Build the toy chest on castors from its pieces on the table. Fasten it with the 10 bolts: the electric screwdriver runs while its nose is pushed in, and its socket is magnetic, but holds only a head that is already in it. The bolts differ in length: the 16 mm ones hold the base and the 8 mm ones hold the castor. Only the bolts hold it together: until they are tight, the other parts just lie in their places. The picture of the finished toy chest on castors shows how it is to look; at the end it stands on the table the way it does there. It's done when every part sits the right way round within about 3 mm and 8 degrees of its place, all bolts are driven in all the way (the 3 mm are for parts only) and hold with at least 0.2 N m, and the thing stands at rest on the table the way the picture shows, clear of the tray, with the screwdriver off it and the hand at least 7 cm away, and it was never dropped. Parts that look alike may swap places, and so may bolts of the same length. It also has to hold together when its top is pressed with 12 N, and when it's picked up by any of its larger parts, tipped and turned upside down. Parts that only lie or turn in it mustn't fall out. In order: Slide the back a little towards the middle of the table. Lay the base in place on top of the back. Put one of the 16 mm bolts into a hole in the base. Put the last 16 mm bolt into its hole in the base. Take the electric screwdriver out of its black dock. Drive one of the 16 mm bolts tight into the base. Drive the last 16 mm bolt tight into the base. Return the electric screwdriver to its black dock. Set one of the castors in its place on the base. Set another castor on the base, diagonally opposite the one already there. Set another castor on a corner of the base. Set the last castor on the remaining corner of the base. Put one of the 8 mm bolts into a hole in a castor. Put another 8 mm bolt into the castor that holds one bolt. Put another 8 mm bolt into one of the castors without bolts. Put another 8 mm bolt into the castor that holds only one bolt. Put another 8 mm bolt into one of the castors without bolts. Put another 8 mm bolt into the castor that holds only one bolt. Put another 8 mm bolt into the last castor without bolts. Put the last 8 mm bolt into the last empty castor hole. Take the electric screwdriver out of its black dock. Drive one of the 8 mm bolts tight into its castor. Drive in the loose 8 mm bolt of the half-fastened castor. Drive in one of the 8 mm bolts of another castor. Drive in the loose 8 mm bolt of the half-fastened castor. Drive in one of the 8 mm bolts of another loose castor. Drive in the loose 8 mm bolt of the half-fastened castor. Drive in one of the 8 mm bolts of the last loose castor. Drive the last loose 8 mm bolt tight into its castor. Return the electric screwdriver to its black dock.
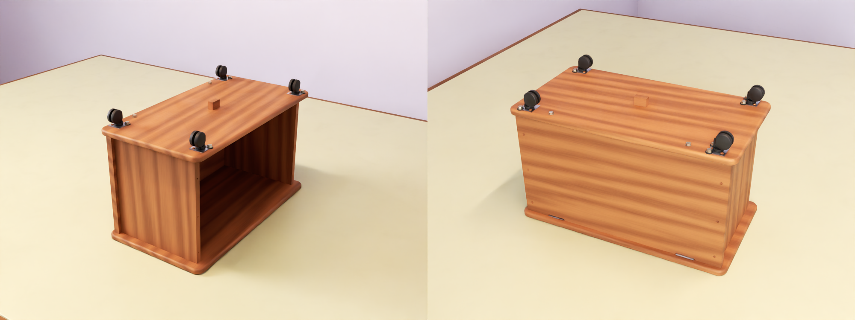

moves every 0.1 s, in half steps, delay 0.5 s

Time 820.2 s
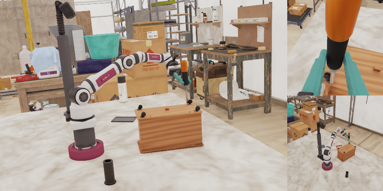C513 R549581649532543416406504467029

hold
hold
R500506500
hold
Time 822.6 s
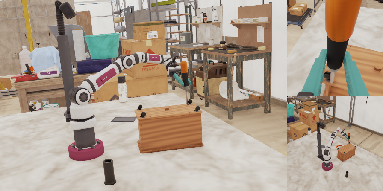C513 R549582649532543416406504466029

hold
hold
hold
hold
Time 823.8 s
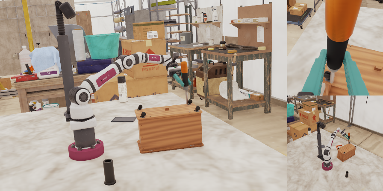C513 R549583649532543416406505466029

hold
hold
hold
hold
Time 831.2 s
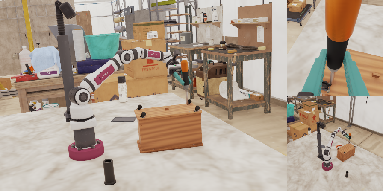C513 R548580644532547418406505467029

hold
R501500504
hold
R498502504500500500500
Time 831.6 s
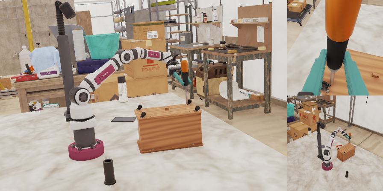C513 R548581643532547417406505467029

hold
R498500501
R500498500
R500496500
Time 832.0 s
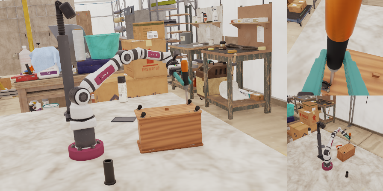C513 R548580644532546417406505467029

R500492500
R502486499
R502482499
R502476499
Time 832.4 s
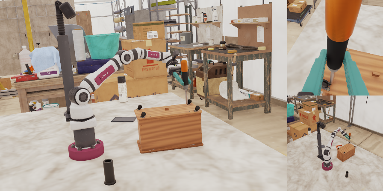C513 R548580645532546417406505466029

R503474501
R504478499
R504484499
hold
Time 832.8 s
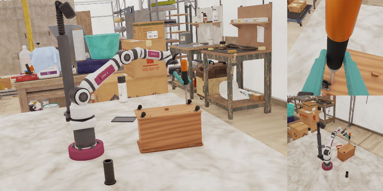C513 R548579644532547417406505467029

hold
hold
hold
hold
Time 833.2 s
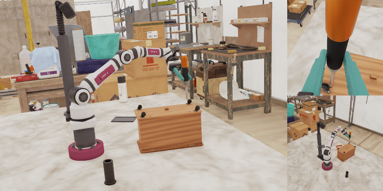C513 R548575644532547417406505467029

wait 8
R498498501
R499498503
R498498504
R496500505
R496500505
hold
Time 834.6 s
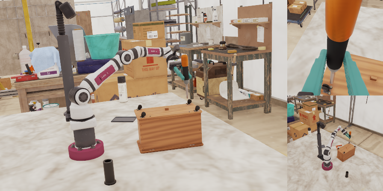C513 R549574644532547417406505467029

R498498501
hold
hold
hold
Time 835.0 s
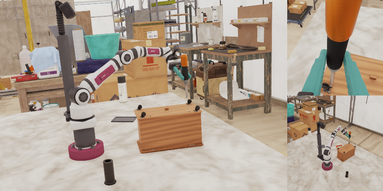C513 R548574645532546417406505467029

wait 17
R500502500
R500504500
R502508499
R502514499
R502516499
R502516499
R502514499
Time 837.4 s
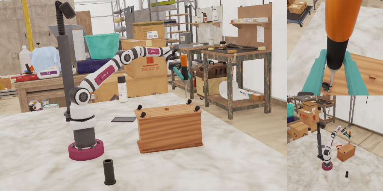C513 R548574645532547417406505467029

R501510502
R499508503
hold
R500502500
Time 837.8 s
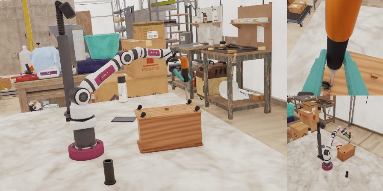C513 R548577645532546417406505467029

hold
hold
hold
hold
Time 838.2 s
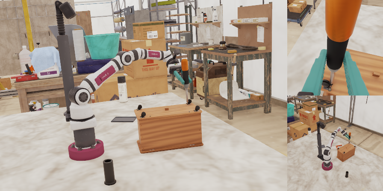C513 R549579645532547417406505467029

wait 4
R500500500
R500502500
hold
R499504498
R500504500
R498504501
R498506501
R500506500
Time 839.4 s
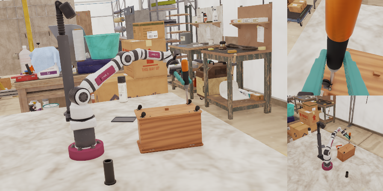C513 R549580645532547417406505467029

R500506500
hold
hold
hold
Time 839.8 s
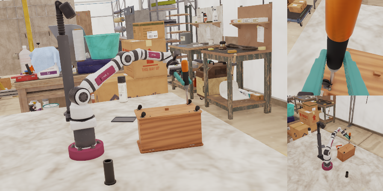C513 R549581645532546417406505467029

R500504500
hold
hold
hold
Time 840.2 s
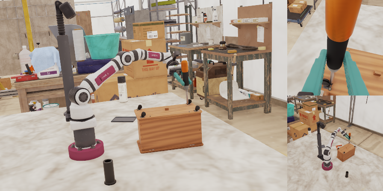C513 R549581645532546417406505466029

hold
hold
hold
R500504500
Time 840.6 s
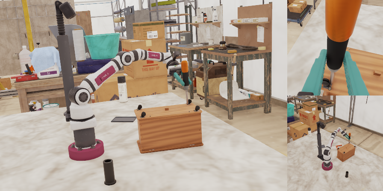C513 R549581645532546417406505467029

hold
R500506500
hold
R500506500
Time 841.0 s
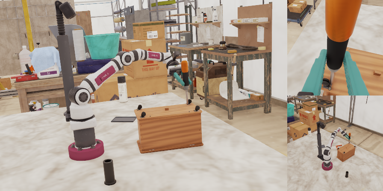C513 R549581645532546417406505467029

R500506500
hold
R500508500
hold
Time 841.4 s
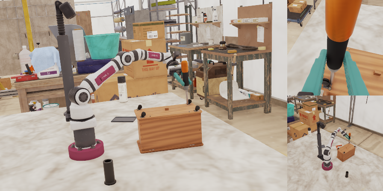C513 R549581645532546417406505467029

hold
hold
hold
hold
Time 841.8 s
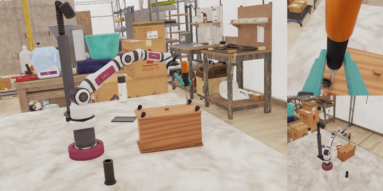C513 R549582645532546417406505466029

R500508500
hold
hold
hold
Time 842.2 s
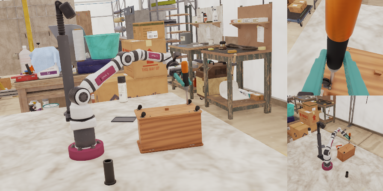C513 R549582645532546417406505466029

hold
hold
hold
R500508500
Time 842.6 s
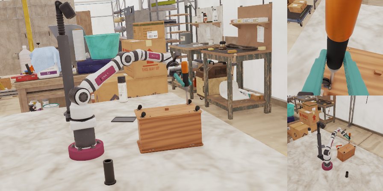C513 R549582645532546417406505466029

hold
hold
hold
hold
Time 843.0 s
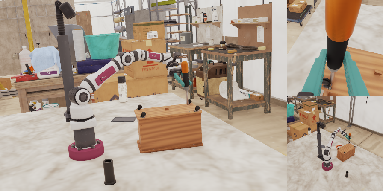C513 R549582645532546417406505466029

hold
hold
hold
R499508498
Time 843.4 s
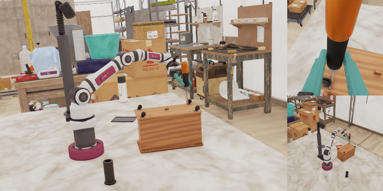C513 R549582645532546417406505466029

hold
R500506500
R500506500
hold
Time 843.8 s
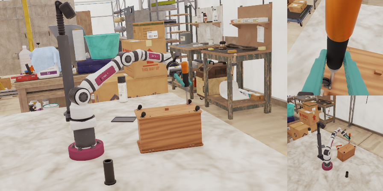C513 R549583645532546417406505466029

R500508500
hold
hold
hold
